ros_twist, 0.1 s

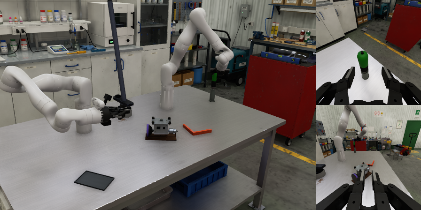R 449 -300 252, 0 100 -9, 100 0 0, 16. L 217 689 244, -59 58 -57, 70 71 0, 62. Camera 1560 -1043 804, -71 61 -36, 64 77 4

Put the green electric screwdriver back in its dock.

right_twist: {linear: {x: 0.000, y: 0.000, z: 0.000}, angular: {x: 0.00, y: 0.00, z: 0.00}}
right_gripper: {position: 0.016}
left_twist: {linear: {x: 0.005, y: 0.027, z: 0.012}, angular: {x: 0.00, y: 0.00, z: 0.00}}
left_gripper: {position: 0.062}
